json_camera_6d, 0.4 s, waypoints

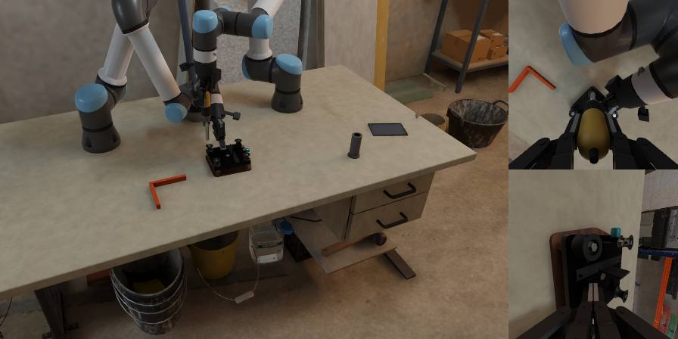R -122 -99 1663, 23 96 -15, 24 -20 -95, 0. L -172 -250 1537, -7 78 62, 44 -54 72, 34. Camera 1715, 1 -81 -59
{"right": {"position": [-0.122, -0.099, 1.663], "rotation": [0.942, -0.185, 0.279, 0.241, -0.203, -0.949], "gripper": 0.000}, "left": {"position": [-0.172, -0.250, 1.537], "rotation": [-0.895, -0.321, 0.309, 0.441, -0.535, 0.721], "gripper": 0.034}}

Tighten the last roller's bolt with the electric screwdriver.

{"right": {"position": [-0.121, -0.095, 1.665], "rotation": [0.942, -0.185, 0.280, 0.243, -0.199, -0.949], "gripper": 0.000}, "left": {"position": [-0.171, -0.249, 1.537], "rotation": [-0.895, -0.323, 0.308, 0.441, -0.535, 0.721], "gripper": 0.024}}
